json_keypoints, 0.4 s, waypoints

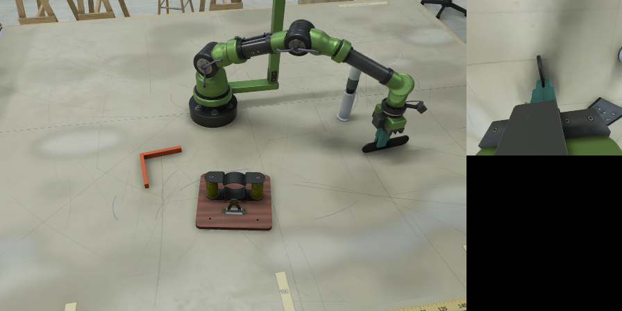R 272 501 797, 0 0 -100, -99 -13 0, 4. Camera 1078 -95 1652, -69 11 -72, 15 99 0
{"arm": {"points": [271.9, 501.0, 916.5, 284.0, 502.5, 796.5, 259.7, 499.4, 796.5]}}

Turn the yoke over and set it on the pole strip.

{"arm": {"points": [273.4, 497.3, 927.5, 283.3, 499.7, 807.5, 263.4, 496.9, 807.5]}}
